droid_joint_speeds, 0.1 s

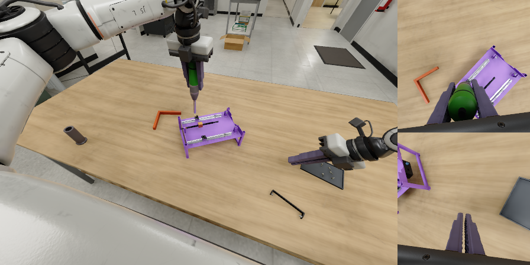R joints 61 60 -70 91 101 -64 25, 505 -239 68, 12 51 -85, -1 -86 -51, 5. L joints 102 31 -89 75 -89 90 -142, 600 191 255, 21 -2 -98, -9 -100 0, 37. Torso joints 336. Base. Head 18 50. Camera 144 25 541, 61 20 -76, 32 -95 0

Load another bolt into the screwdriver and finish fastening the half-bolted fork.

[0.12, -0.13, 0.02, -0.27, -0.25, -0.37, -1.54, 0.94, -0.04, -0.01, -0.01, 0.01, -0.02, -0.04, 0.02, 1.00, 0.000, 0.000, 0.000, 0.00, 0.00, 0.00]
